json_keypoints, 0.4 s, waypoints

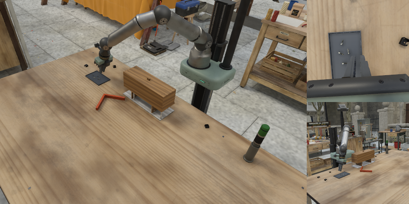R 561 -397 809, 1 -31 -95, -100 -5 0, 10. Base. Camera 1252 697 1620, -57 -51 -65, -70 71 6
{"arm": {"points": [558.9, -359.9, 923.5, 575.7, -396.0, 809.3, 545.6, -397.4, 809.3]}, "base": [0.0, 0.0, 0.000]}

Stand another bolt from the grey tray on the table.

{"arm": {"points": [578.1, -372.6, 922.7, 601.8, -407.2, 809.3, 572.4, -414.3, 809.4]}}
